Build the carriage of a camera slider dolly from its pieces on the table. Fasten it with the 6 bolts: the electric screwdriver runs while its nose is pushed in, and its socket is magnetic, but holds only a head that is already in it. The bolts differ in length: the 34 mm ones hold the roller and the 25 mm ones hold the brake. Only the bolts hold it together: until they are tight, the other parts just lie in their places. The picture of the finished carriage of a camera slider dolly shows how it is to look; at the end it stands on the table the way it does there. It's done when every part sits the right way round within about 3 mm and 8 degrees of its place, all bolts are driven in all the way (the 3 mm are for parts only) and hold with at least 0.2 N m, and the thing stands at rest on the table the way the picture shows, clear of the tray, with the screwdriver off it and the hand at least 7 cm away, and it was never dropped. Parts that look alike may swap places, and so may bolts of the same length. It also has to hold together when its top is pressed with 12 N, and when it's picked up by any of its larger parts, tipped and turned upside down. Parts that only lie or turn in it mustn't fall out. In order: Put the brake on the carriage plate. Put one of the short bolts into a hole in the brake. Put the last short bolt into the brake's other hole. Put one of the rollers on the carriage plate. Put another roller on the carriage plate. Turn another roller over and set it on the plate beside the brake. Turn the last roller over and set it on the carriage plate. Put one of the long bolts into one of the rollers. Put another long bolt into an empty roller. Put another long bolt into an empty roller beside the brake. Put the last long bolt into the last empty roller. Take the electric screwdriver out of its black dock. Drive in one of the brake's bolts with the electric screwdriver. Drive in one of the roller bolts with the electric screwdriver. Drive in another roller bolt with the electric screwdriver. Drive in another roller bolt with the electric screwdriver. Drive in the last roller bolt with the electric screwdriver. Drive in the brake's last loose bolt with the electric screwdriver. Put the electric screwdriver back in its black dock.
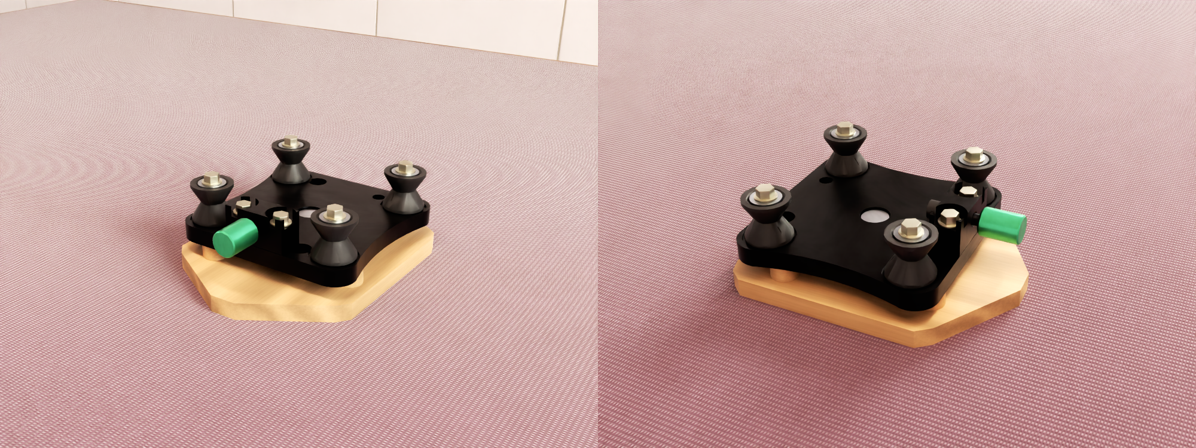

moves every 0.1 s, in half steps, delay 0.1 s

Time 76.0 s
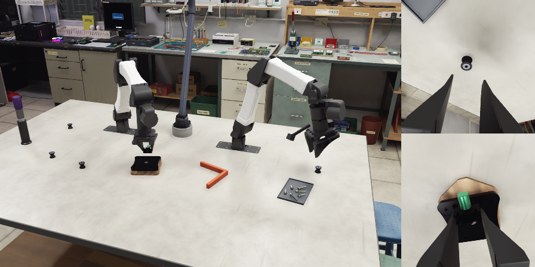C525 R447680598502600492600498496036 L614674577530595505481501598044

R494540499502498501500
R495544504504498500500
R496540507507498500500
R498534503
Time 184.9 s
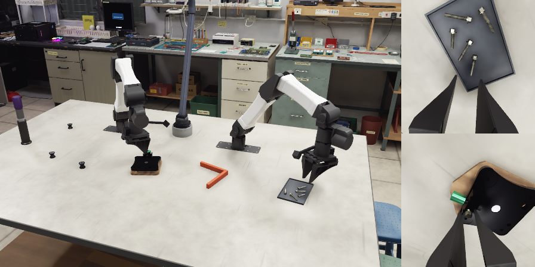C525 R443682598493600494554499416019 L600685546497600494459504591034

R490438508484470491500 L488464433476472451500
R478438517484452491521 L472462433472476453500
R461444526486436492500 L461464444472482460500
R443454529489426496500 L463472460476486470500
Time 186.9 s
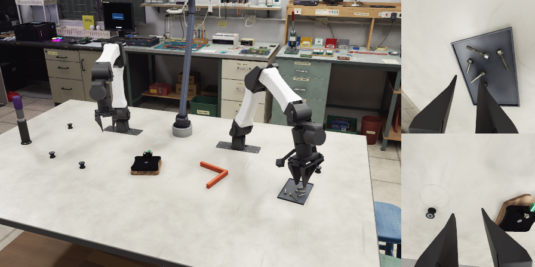C525 R401666615508597478596499528040 L591683535525595481452529583034

hold
hold
hold
hold
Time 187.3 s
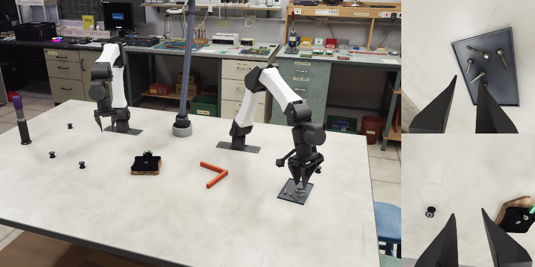C525 R400666615508597478595499531040 L591683535525595481452529583034

hold
hold
hold
hold
hold
hold
hold
hold
hold
hold
hold
R500498500
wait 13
L501484498494498494494
L502496497496498495500
L501516494498500496500
L507530492499502497494
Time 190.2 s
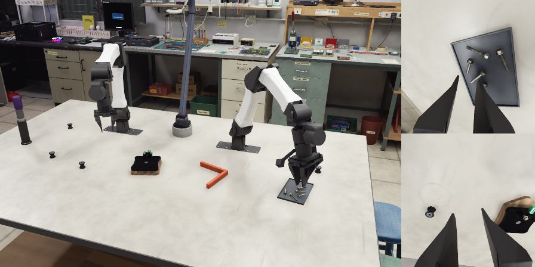C525 R400666615508597478595499531040 L591683535525595481453530583028

L513542494500502496500
L515554497503502495494
L516566500506502497500
L511572504510502499497
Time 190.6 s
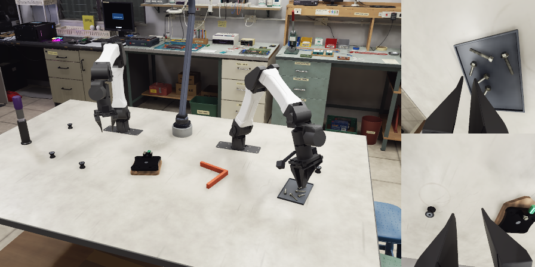C525 R400666615508597478595499531040 L592685534527594479453532582016

L511568504
L509556505
L509544505
L508534507505500499500
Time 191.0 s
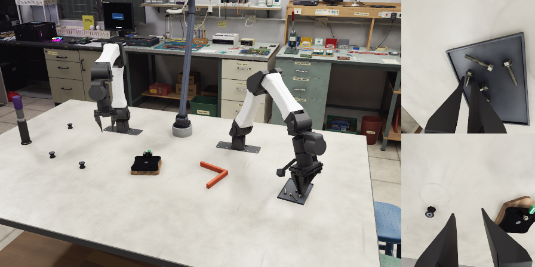C525 R400666615508597478595499531040 L593692533526595481453530583013

L508530507505500499496
hold
L510528503504500498497
hold
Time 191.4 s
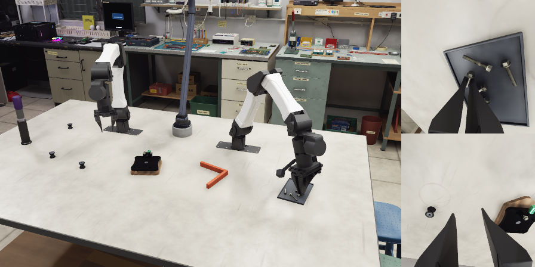C525 R400666615508597478595499531040 L592693534526595482453529584004

hold
hold
L509528505504500498497
hold
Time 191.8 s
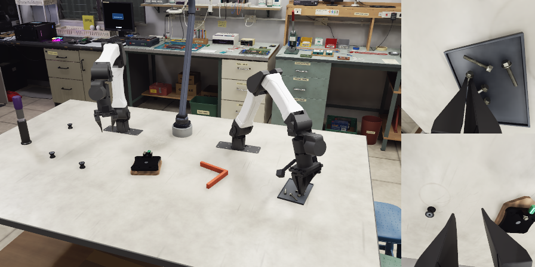C525 R400666615508597478595499531040 L593693534526595481453529583004

hold
L508528507505500499504
hold
hold
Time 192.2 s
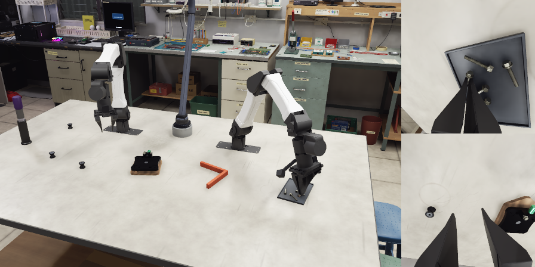C525 R400666615508597478595499531040 L593693533526595481453530583004

hold
hold
R500498500
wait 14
R502498497494494499494 L503520506504500500500
R506496482491484499500 L498496503502500501500
R510492467488472500494 L490472501499502502500
R519490451483456502500 L476454497497508505500
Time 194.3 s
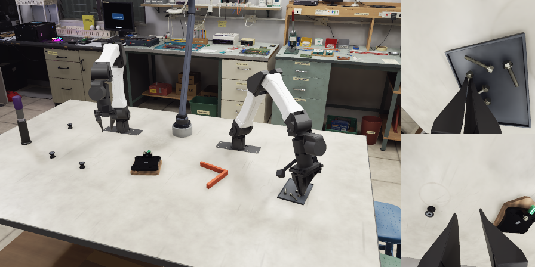C525 R400666615508597477595500533029 L593692533526595481453530583004

R529486431479444504494 L459440490495514509500
R544482410473432507500 L441424482490522513500
R557480395468424507500 L418414470486530515500
R568478389465420507500 L387424468483538520500
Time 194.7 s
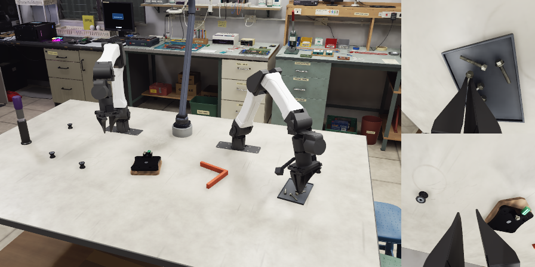C525 R403665610511596474587503548023 L590691534523596481454527585004

R578476388463418508500 L358438472486544524500
R584476389463416508500 L340448484488550528500
R593474390460416509503 L332452494489552531500
R599474391460416509500 L328452508491552532500
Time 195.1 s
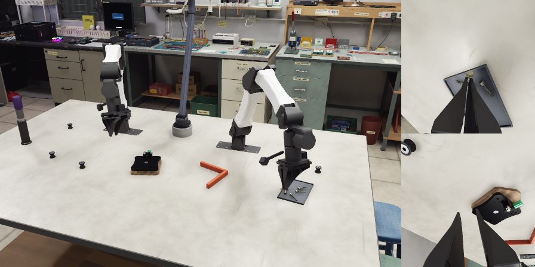C525 R413662596518592466562516577023 L572683528509596472469529590004

R602472393459418511500 L328452520491552532500
R609466397457418510500 L329454530492552533500
R613460402456418511503 L330454537491554534500
R619458408454418510495 L335452547491554534500
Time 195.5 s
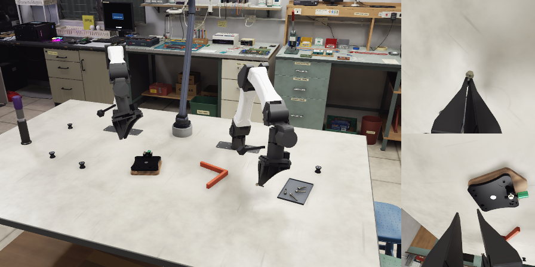C525 R426660584527587460531531590026 L550678529490595469486530594004

R628456413454418510500 L341448557493554535500
R637458421453420509500 L344442568493554535500
R645458427452420511500 L344438575493554535500
R651458436450422510500 L346438584495554536500
